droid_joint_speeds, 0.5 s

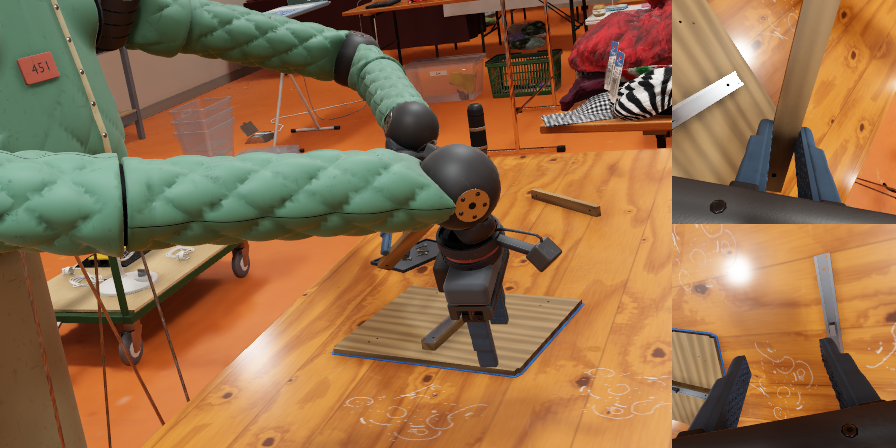R joints 75 45 -87 83 -84 69 33, 884 -254 160, 0 32 -95, 2 -95 -32, 60. L joints 57 51 -78 115 90 -49 -1, 648 78 147, -1 -67 -74, -80 -44 41, 20. Torso joints 766. Camera 1190 -1274 635, -41 87 -29, 91 38 -15

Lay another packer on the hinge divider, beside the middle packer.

[0.13, -0.15, -0.18, -0.16, -0.29, 0.22, 0.10, 0.45, 0.17, 0.02, -0.16, 0.02, -0.25, -0.32, -0.30, 1.00, 0.000]
